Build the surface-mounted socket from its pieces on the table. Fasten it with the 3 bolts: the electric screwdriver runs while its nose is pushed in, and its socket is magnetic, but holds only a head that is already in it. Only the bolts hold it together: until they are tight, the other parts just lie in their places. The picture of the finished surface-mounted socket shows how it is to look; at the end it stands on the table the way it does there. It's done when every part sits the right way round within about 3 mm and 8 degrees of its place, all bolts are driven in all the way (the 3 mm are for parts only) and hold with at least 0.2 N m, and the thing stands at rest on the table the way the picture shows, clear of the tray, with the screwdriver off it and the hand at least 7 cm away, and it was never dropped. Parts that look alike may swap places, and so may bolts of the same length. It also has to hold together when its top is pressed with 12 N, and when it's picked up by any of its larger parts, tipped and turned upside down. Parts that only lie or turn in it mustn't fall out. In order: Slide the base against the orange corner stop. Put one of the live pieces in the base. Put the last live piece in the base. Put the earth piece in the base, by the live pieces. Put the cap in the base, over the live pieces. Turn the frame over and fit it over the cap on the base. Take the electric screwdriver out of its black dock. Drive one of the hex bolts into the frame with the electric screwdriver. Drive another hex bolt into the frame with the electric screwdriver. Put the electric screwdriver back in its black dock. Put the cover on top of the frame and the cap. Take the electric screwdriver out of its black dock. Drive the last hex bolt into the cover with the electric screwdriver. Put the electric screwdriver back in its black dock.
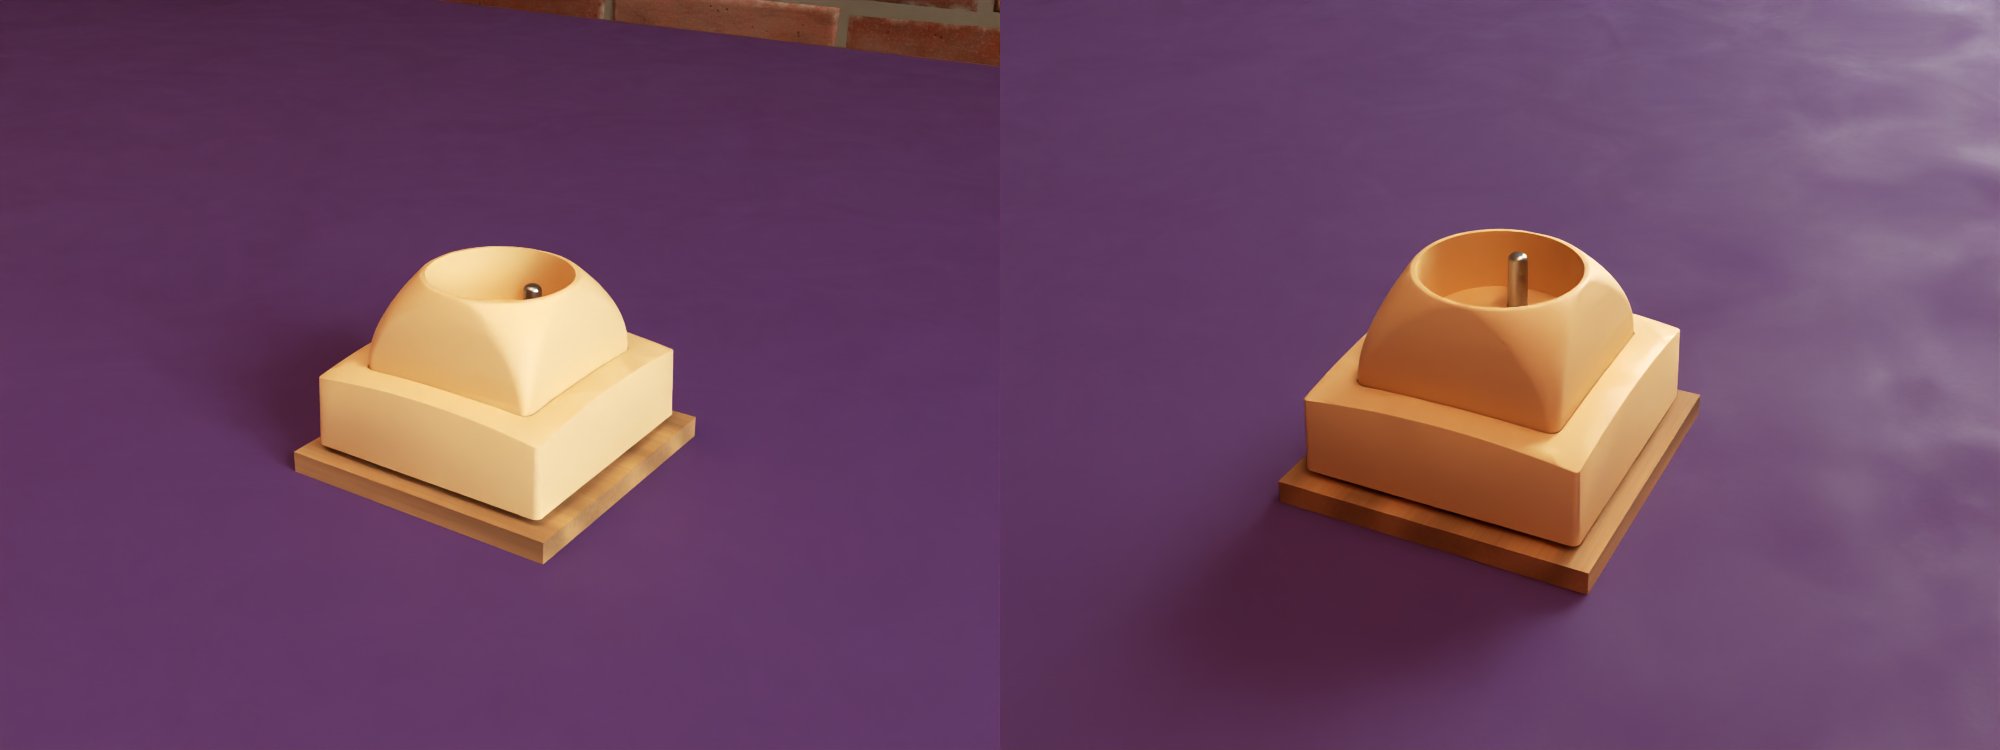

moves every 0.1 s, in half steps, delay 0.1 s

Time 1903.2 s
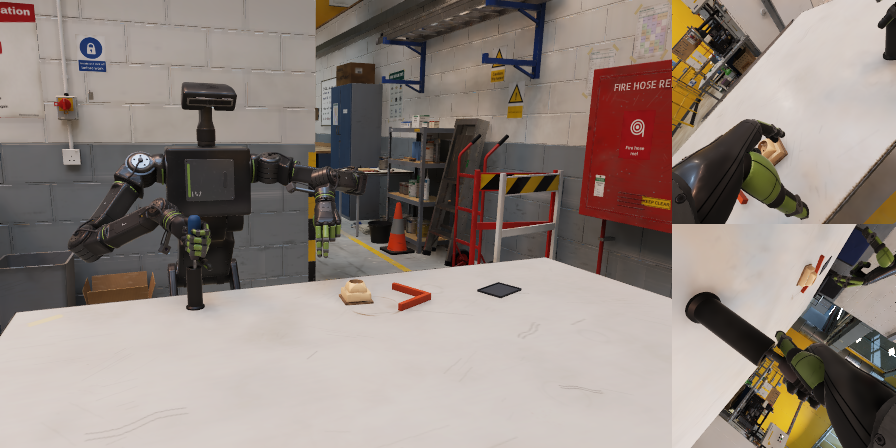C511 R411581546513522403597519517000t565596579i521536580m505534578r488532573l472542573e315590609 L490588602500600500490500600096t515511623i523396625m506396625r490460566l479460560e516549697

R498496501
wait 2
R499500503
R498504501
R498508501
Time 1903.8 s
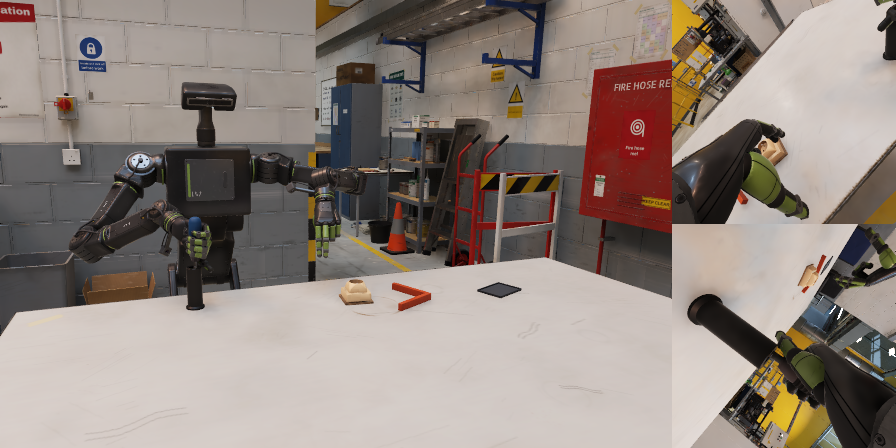C511 R411581546513522403597519517000t565596578i521536580m505534578r488532573l472542573e315590610 L490588602500600500491500600096t515511623i523396625m506396625r490460566l479460560e516549697

R496510501
R496512500
R498496501
R496492500
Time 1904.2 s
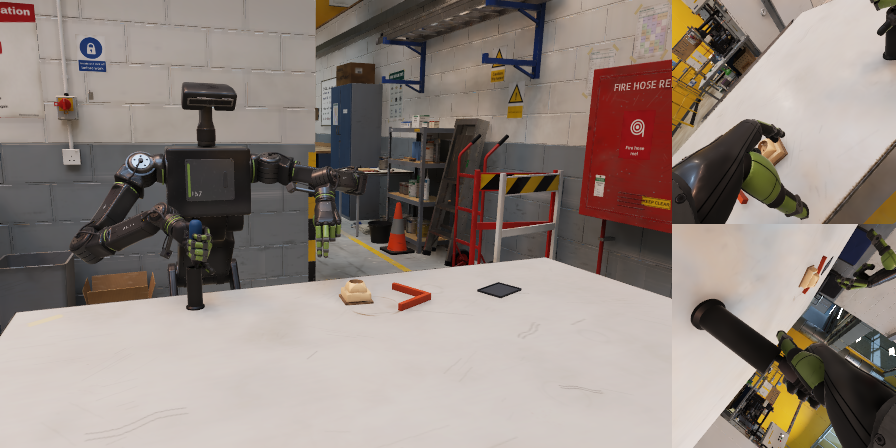C511 R411583546513522403597519517000t565597578i521536580m505534578r488532573l472542573e316591610 L490588602500600500490500600096t515511623i523396625m506396625r490460566l479460560e516550697

hold
hold
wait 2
Rm500500494r500500495
R497498499i500502499m500503499r500503500l500501500
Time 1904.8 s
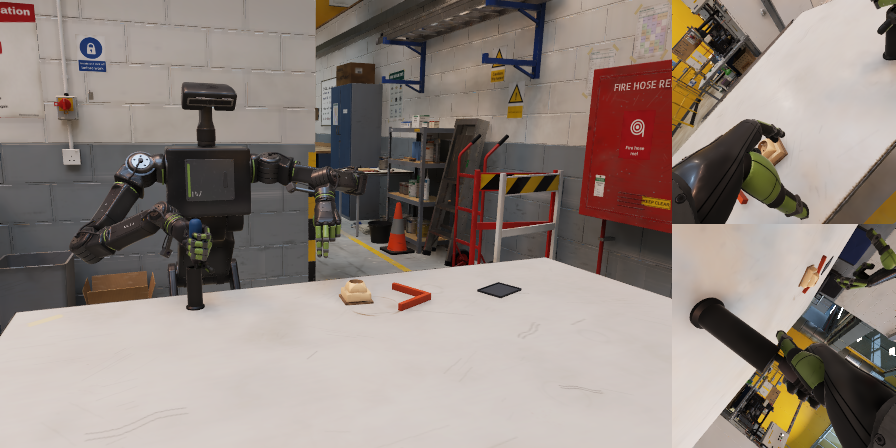C511 R411582546513522403597519517000t565597578i521536580m505534578r488532573l472542573e315590610 L490588602500600500491500600096t515511623i523396625m506396625r490460566l479460560e516549697

Ri501516514m500517519r500516518l499510508
Ri502533521m500539530r499537530l498521515
Ri502539520m500543528r499541527l497520514
Ri502532510m500532514r498527513l498515509
